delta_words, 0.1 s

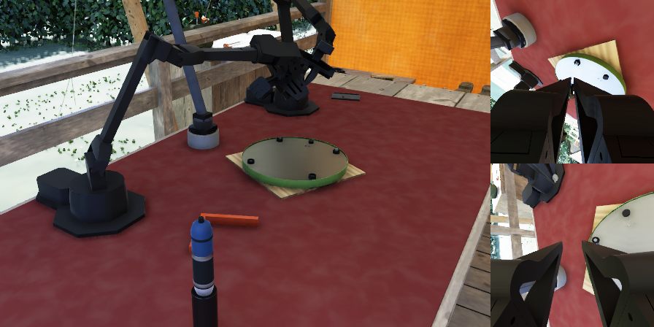R 112 399 1306, -2 72 70, 57 58 -58, 24. L 173 420 1443, -45 75 -48, 88 47 -9, 3. Camera 589, 0 43 90, 100 0 0

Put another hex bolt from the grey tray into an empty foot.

R right 0 tipaway 0 L left 21 near 37 tipnear 4 cw 7 close 3
